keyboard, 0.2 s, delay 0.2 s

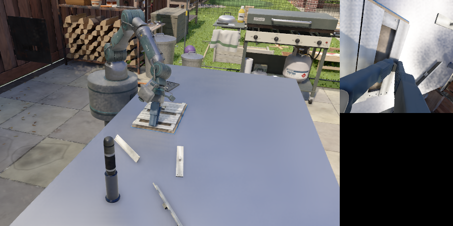R -55 638 1137, -12 87 -47, -21 -49 -85, 10. Base. Camera 668, 2 45 89, 100 -4 0

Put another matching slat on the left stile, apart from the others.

> r10
